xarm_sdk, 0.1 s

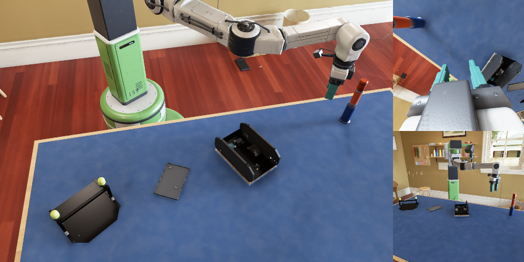R 944 290 1027, 0 0 -100, 43 -91 0, 50. Base. Camera 1266 -677 1819, -49 44 -75, 67 74 0
arm.set_servo_cartesian([944.1, 290.5, 1027.2, 180.0, 0.1, 25.2])
arm.set_gripper_position(455)
base.move(0.0, 0.0, 0.0)

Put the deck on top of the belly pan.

arm.set_servo_cartesian([944.3, 290.5, 1011.8, 180.0, 0.1, 25.2])
